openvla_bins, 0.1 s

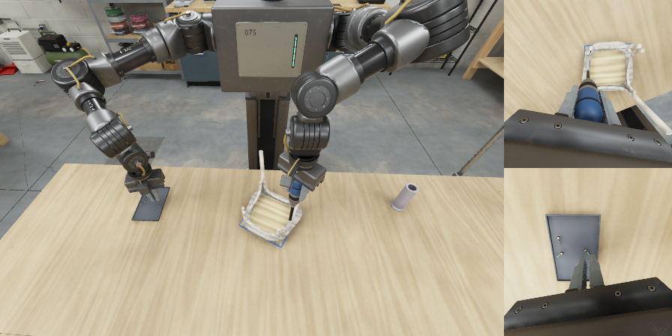R -348 105 821, 2 67 74, 98 -16 12, 7. L 122 66 633, 2 67 74, -70 -52 49, 35. Base. Camera 713, -2 -67 -74

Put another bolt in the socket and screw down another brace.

128 128 128 128 128 128 20 128 128 128 128 128 128 0 128 128 128
